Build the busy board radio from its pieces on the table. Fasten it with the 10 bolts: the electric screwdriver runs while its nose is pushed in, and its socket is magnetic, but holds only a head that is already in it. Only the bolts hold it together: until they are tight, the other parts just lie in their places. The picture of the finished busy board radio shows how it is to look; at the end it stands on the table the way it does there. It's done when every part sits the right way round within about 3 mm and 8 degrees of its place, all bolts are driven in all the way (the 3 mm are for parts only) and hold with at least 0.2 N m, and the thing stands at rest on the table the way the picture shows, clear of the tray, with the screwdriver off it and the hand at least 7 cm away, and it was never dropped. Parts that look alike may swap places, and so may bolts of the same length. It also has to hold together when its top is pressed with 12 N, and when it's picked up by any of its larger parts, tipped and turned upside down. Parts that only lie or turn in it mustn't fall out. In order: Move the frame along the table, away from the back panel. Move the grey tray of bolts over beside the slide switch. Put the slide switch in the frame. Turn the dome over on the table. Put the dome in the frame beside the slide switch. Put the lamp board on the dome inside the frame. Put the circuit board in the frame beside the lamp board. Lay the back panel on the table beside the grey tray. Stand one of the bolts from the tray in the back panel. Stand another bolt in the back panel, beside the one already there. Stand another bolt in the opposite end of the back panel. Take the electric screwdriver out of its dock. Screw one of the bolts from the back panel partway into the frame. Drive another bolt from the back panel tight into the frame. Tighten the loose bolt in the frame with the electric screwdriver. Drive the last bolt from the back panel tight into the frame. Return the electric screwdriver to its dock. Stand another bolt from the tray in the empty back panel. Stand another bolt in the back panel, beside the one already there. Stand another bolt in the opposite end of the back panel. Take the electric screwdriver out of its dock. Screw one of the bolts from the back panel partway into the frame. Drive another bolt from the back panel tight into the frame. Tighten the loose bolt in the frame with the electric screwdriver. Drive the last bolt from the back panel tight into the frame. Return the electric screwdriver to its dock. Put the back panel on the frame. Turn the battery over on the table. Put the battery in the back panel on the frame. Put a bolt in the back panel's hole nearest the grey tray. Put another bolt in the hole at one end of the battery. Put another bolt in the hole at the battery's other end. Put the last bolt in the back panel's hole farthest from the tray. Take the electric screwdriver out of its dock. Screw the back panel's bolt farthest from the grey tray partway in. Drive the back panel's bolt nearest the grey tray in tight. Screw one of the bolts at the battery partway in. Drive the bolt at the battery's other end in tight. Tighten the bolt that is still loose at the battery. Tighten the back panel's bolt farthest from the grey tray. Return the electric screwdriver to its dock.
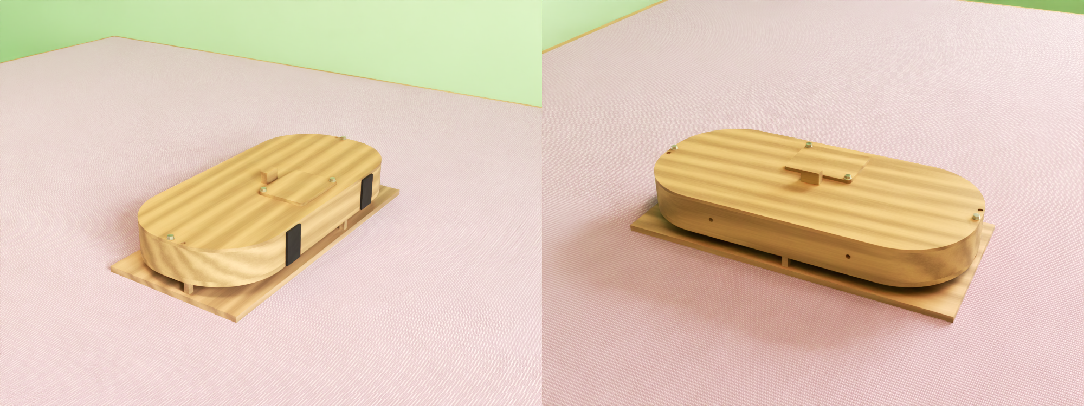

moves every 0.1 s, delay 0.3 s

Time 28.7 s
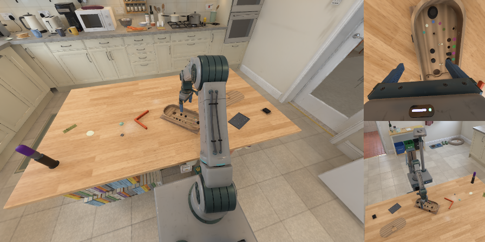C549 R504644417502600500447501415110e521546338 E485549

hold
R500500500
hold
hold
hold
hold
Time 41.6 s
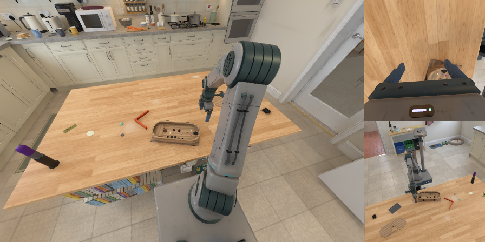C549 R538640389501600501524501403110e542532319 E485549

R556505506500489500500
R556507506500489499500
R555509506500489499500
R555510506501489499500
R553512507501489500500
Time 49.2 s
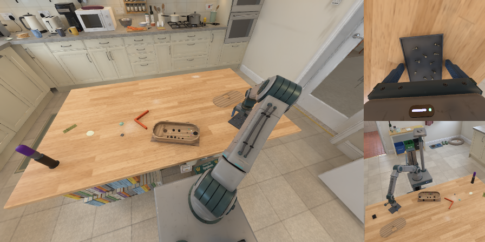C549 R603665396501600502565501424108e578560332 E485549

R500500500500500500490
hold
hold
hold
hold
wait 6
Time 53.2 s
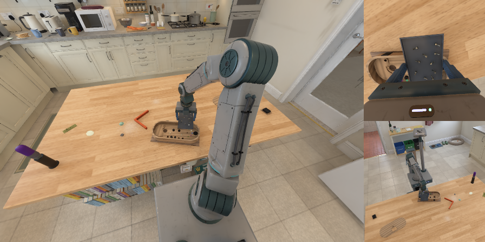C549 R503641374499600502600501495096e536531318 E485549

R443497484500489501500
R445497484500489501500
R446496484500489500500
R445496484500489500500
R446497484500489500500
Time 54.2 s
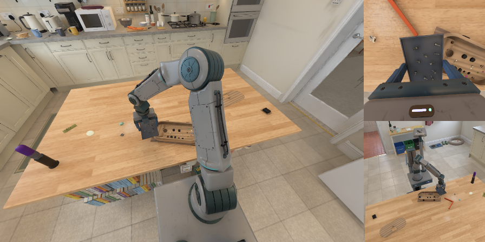C549 R445642356498600501593501537096e510538327 E485549

R456505467500487500500
R459505464500486501500
R461505460500486500500
R462505459500486500500
R465508461500487500500
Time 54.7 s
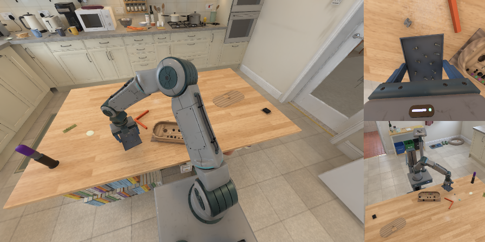C549 R422645339498600501582501558096e494545328 E485549

R469512465500488501500
R478518475500491501500
R487524485500495500500
R495523494500498500500
R499517498
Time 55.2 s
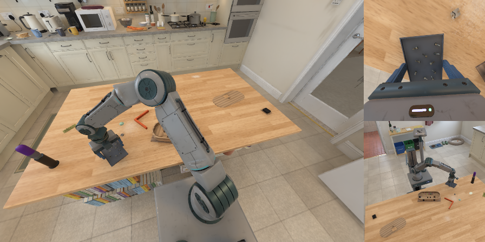C549 R406652322498600501567501574096e479552326 E485549

R501507499
R502501500
hold
hold
R500497500
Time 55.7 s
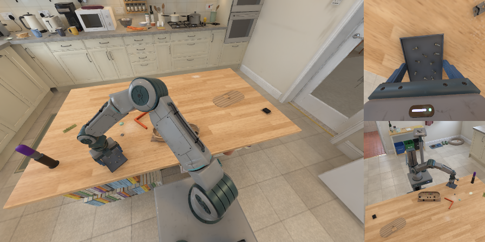C549 R405661320498600501566501575096e475556326 E485549

hold
R500498500
R500501500
R500505500
R500506500
R500504500
hold
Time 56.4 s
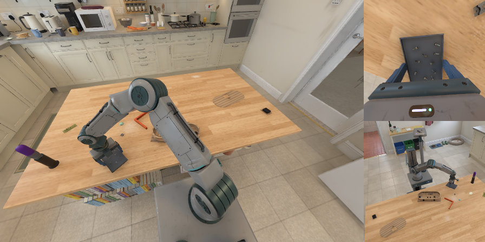C549 R405663320497600501566501575096e474557327 E485549

R501500499500500500514
hold
hold
hold
hold
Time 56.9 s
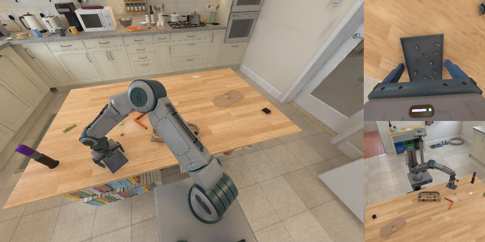C549 R405664320497600501566501575110e473558327 E485549

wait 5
R500498500
R500495500
R500489500e502493496
R500481500
R500476499
R500476500
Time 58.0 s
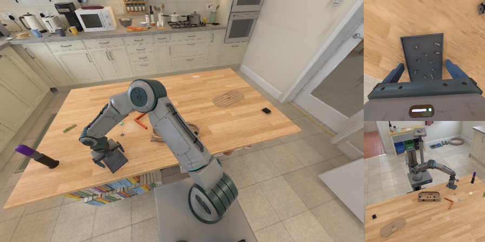C549 R405664320498600501566501575110e474558327 E485549

R501480501
R500485500
R500491499
hold
hold
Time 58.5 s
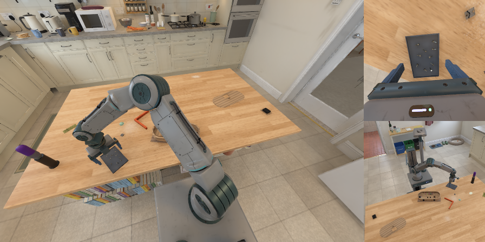C549 R405653320497600501566501575110e477552324 E485549

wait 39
R500499501500501500500
R500498503500505500500
R500496506500510500500
R499495510500517500500
R499493514500524500500
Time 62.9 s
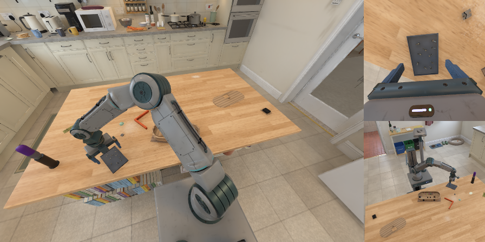C549 R405651320498600501568501574110e478552324 E485549

R499492517500530500500
R499490519500533500500
R499490519500534500500
R499491519500533500500
R499491519500533500500
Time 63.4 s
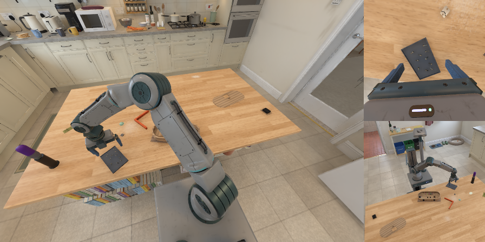C549 R402647327498600502593501538110e478550323 E485549

R499492520500533500500
R499493519500534500500
R500495519500534500500
R500496518500533500500
R499497519500533500500
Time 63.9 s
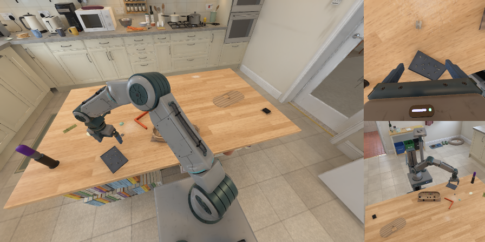C549 R399643336499600502599501484110e477550321 E485549

R499499518500533500500
R499501519501534500500
R500502519501534500500
R500503519500533500500
R500504519500533500500
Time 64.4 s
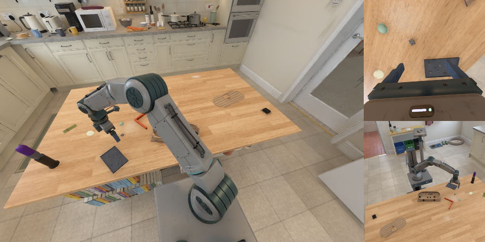C549 R396642347500600502572501431110e475551321 E485549

R499505519500533500500
R499504518500533500500
R500506518501530500500
R500511515501524500500
R499516509500517501500
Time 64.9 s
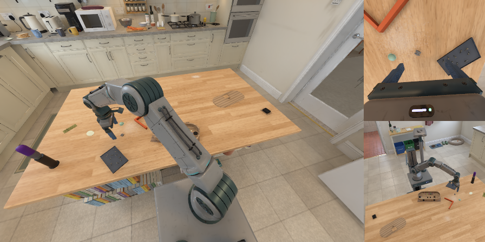C549 R395644360502600501515501401110e471556322 E485549

R499516505500509501500
R500512501
R500507499
hold
hold
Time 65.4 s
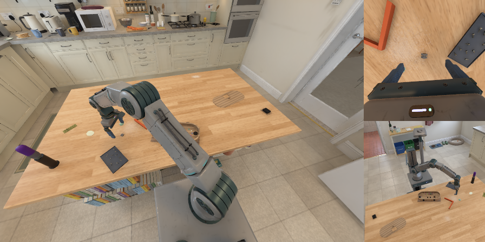C549 R395650366501600501488501401110e468559323 E485549

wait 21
R500500500500499500460
R500501501500496500460
R500502501500492500460
R501503501500485500500
R501503500500478500500
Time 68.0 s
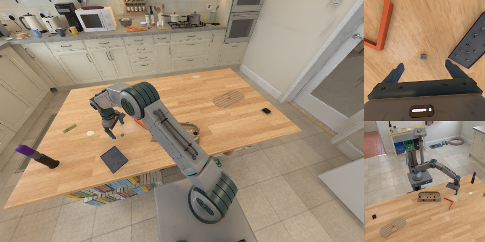C549 R394651366501600501489501401110e468560323 E485549

R501505500500472500460
R501507500500469500460
R501508500500467500500
R500507500500467500500
R501506500500467500500
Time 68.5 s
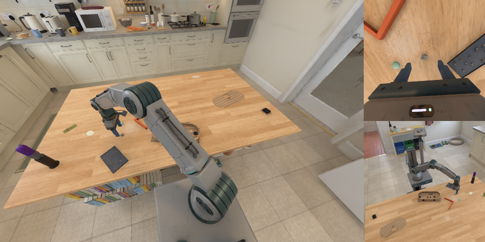C549 R395653364501600502519502402068e469561325 E485549

R501506500500467500500
R502507500500467500500
R501507500500469500500
R500506500500473500500
R500504500500477500500
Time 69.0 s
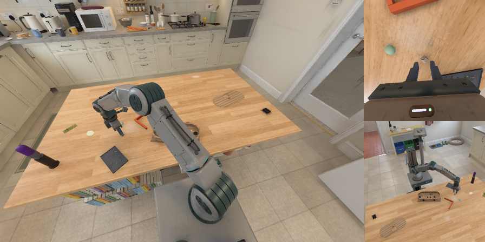C549 R396656362500600502571502429030e471564330 E485549

R500506500500484500500
R501509500500490500500
R500510499500495500500
R500509499
hold
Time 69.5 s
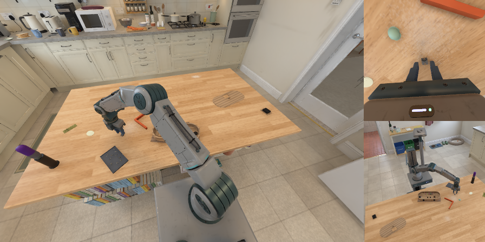C549 R398660361499600502595501469030e472567334 E485549

R500502500500500500470
hold
hold
hold
hold
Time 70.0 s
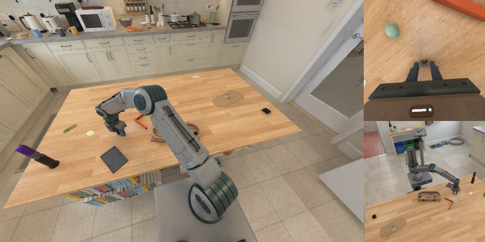C549 R398663361499600502596501472017e472568334 E485549

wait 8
R501497500
R500491500
R503481499500502500500
R510471498501506500500
R521464498500511500500
R533463498500517500500
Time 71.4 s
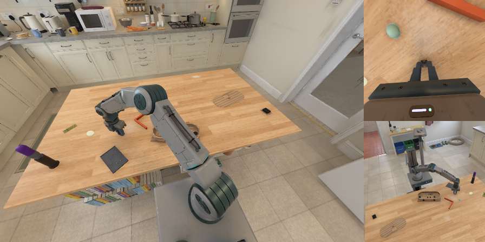C549 R398661360499600502596501472017e472567334 E485549

R542466498500522500500
R548472497500525500500
R551479497499526499500
R554488496499528499500
R556494494499529499500
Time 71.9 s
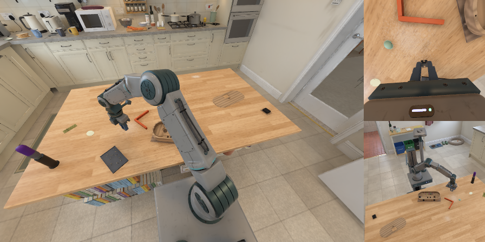C549 R414643360499600503582503443017e487547327 E485549

R557499494500530500500
R557502495500529500500
R556506496499529500500
R555509496499529499500
R554513495499528499500
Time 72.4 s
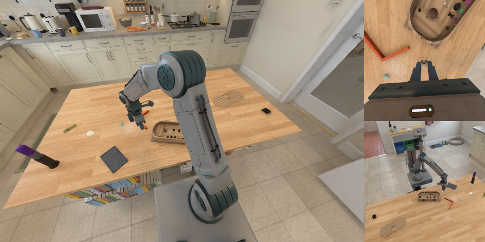C549 R441640359500600503543502410017e502533316 E485549

R548514494500524499500
R540514495500520500500
R529512497500515500500
R519509498500511500500
R511505499500506499500
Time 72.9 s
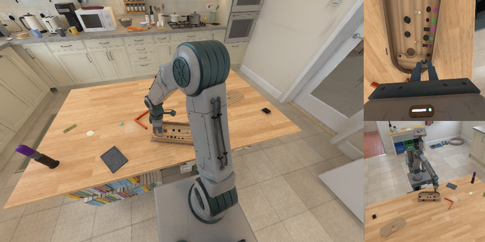C549 R466646359501600501499501400017e510529311 E485549

hold
hold
R500500500500500500500
hold
hold
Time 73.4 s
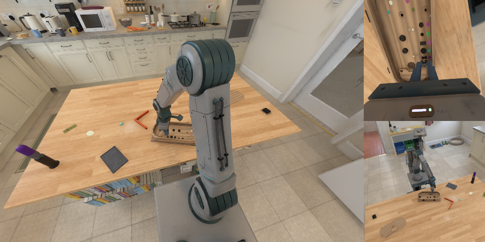C549 R472649359502600501488501401017e511528311 E485549

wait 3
R500501500498500498500
R501503500495500495500
R501510500494500494500
R501518500495500495500
R501520499
R501516499
R501508499
